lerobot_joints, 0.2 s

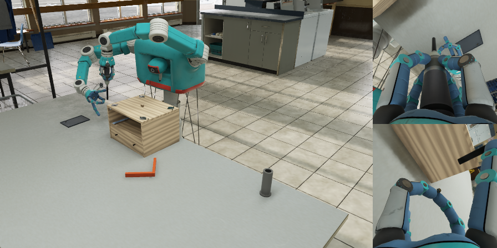R joints 58 62 -82 93 -7 43 145, 446 -139 892, -1 96 -28, 98 7 21, 0, tips 0 -6 110, 85 0 117, 0 5 110, -75 0 122. L joints 123 23 -100 77 -49 67 78, 442 -63 1063, 2 -15 -99, 98 18 -1, 22, tips 0 15 122, 17 0 122, 0 -20 122, -19 0 122. Torso joints 430. Base. Camera 1450 1383 1588, -68 -59 -43, -65 76 0
{"right_j1.pos": 58.3, "right_j2.pos": 61.7, "right_j3.pos": -82.2, "right_j4.pos": 92.9, "right_j5.pos": -7.0, "right_j6.pos": 42.6, "right_j7.pos": 144.7, "right_grip.pos": 0, "right_thumb_x.pos": 0.0, "right_thumb_y.pos": -5.6, "right_thumb_z.pos": 109.9, "right_index_x.pos": 85.3, "right_index_y.pos": 0.0, "right_index_z.pos": 117.3, "right_middle_x.pos": 0.0, "right_middle_y.pos": 5.5, "right_middle_z.pos": 109.9, "right_ring_x.pos": -75.3, "right_ring_y.pos": 0.0, "right_ring_z.pos": 121.8, "left_j1.pos": 123.2, "left_j2.pos": 22.9, "left_j3.pos": -99.8, "left_j4.pos": 77.1, "left_j5.pos": -49.4, "left_j6.pos": 66.7, "left_j7.pos": 78.1, "left_grip.pos": 17, "left_thumb_x.pos": 0.0, "left_thumb_y.pos": 15.5, "left_thumb_z.pos": 121.7, "left_index_x.pos": 17.3, "left_index_y.pos": 0.0, "left_index_z.pos": 122.2, "left_middle_x.pos": 0.0, "left_middle_y.pos": -19.7, "left_middle_z.pos": 121.8, "left_ring_x.pos": -18.6, "left_ring_y.pos": 0.0, "left_ring_z.pos": 122.3, "t1.pos": 429.9, "forward.pos": 0.0, "left.pos": 0.0, "turn_left.pos": 0.0}

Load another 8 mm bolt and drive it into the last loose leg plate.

{"right_j1.pos": 53.0, "right_j2.pos": 57.2, "right_j3.pos": -77.8, "right_j4.pos": 91.2, "right_j5.pos": -3.2, "right_j6.pos": 43.2, "right_j7.pos": 139.4, "right_grip.pos": 0, "right_thumb_x.pos": 0.0, "right_thumb_y.pos": -3.2, "right_thumb_z.pos": 108.0, "right_index_x.pos": 85.2, "right_index_y.pos": 0.0, "right_index_z.pos": 117.7, "right_middle_x.pos": 0.0, "right_middle_y.pos": -0.1, "right_middle_z.pos": 105.9, "right_ring_x.pos": -75.7, "right_ring_y.pos": 0.0, "right_ring_z.pos": 121.5, "left_j1.pos": 123.3, "left_j2.pos": 23.1, "left_j3.pos": -99.8, "left_j4.pos": 77.1, "left_j5.pos": -49.4, "left_j6.pos": 66.8, "left_j7.pos": 78.2, "left_grip.pos": 5, "left_thumb_x.pos": -1.0, "left_thumb_y.pos": -7.5, "left_thumb_z.pos": 105.7, "left_index_x.pos": -18.7, "left_index_y.pos": 1.0, "left_index_z.pos": 93.2, "left_middle_x.pos": -3.0, "left_middle_y.pos": 14.3, "left_middle_z.pos": 96.8, "left_ring_x.pos": 18.4, "left_ring_y.pos": 1.0, "left_ring_z.pos": 93.3, "t1.pos": 429.9, "forward.pos": 0.0, "left.pos": 0.0, "turn_left.pos": 0.0}
